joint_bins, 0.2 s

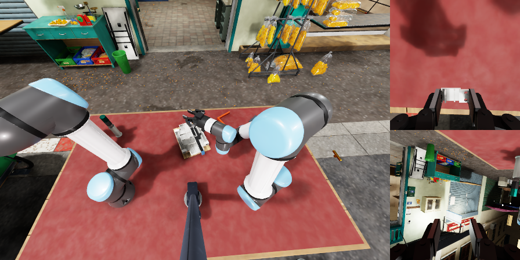R joints 28 15 141 233 73 -11, 420 2 263, 68 70 -21, -73 67 -13, 38. L joints -58 7 117 121 89 35, 427 743 119, 0 -5 -100, -100 -4 0, 35. Camera -89 -5 852, 56 -4 -83, -6 -100 0

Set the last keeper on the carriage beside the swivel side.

146 147 105 134 143 126 104 137 125 109 88 121 134 74
